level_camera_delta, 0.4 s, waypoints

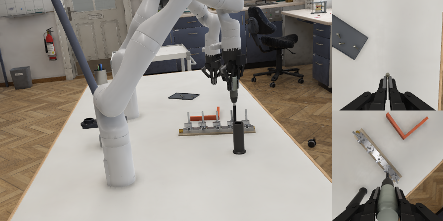R 225 416 1515, 0 100 0, 74 0 68, 32. L 197 515 1987, 0 99 11, 100 0 4, 3. Camera 623, -3 31 95, 100 10 0

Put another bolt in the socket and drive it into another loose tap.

R500499500500500500490 L535498475509556498497
